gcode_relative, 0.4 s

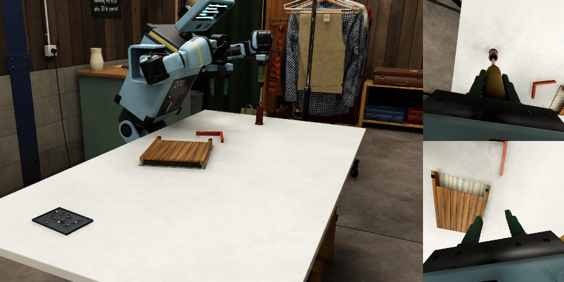R 436 -290 1019, 0 0 -100, 71 71 0, 50. L 465 229 1024, 0 0 -100, 9 -100 0, 34. Base. Camera 1127 -1918 1328, -39 88 -29, 91 41 2

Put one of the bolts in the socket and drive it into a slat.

T2 G91 G1 X0.0 Y0.0 Z0.0 A0.0 B0.0 C0.0 S24.5
M100 (base) -0.6 -3.1 0.0
